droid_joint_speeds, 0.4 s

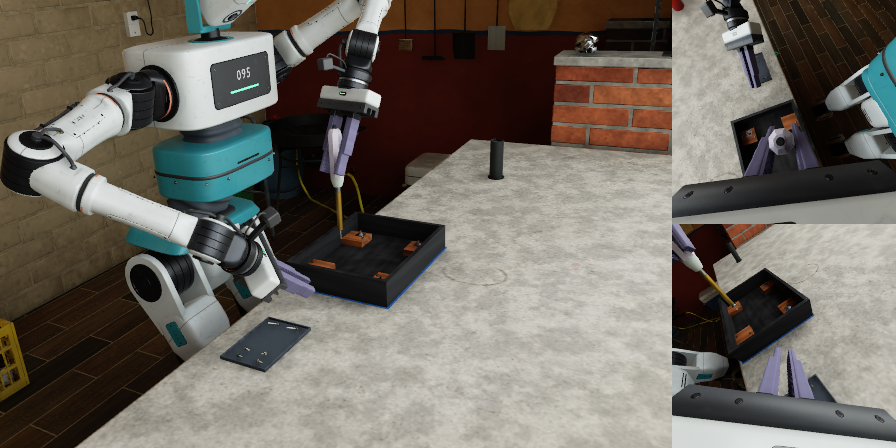R joints 73 76 -100 100 -42 46 -53, 428 -241 69, 15 75 -64, 73 -52 -44, 12. L joints 125 23 -118 108 -46 48 141, 379 -29 233, -8 -43 -90, -98 21 -1, 28. Torso joints 334. Base. Camera 1050 -1151 637, -48 80 -38, 87 49 -5

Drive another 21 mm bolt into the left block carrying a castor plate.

[0.49, -0.15, -0.21, 0.21, -1.19, 0.33, 2.04, 0.90, 0.20, 0.68, -0.20, 0.51, -0.12, 0.11, -0.15, 1.00, 0.007, 0.000, 0.000, 0.000]
